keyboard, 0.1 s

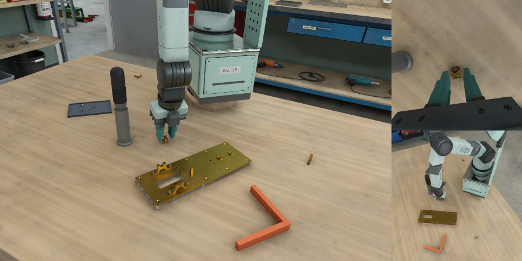R -72 477 734, -13 97 22, 89 1 45, 28. Camera 506, 2 53 85, 100 -4 0

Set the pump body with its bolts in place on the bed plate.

> f3
